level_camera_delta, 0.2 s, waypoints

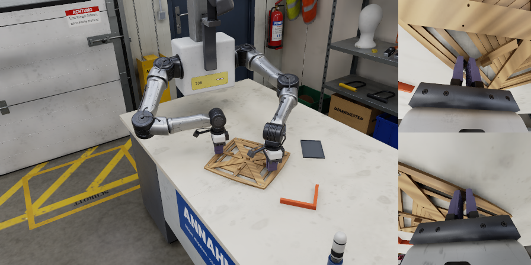R 39 869 1304, 1 100 0, -13 0 99, 10. L 261 869 1153, 0 100 0, -13 0 99, 10. Base. Camera 896, -3 51 86, 100 6 0

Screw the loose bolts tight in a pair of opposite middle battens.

R499500500500499500500 L501500500500499500501 B500500500
